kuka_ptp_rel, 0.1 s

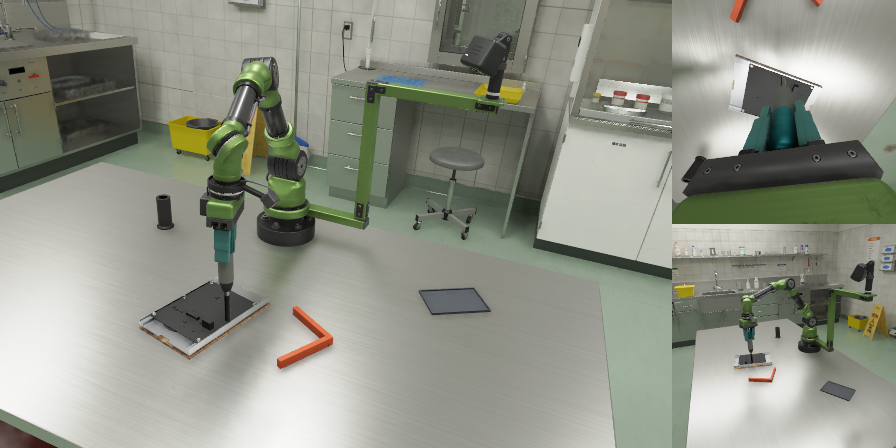R joints 0 27 19 82 -37 86 67, 457 97 193, 1 -5 -100, 95 31 0, 31. Camera 1200 601 703, -84 -31 -44, -38 92 7

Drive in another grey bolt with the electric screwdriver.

GRIP(0.0)
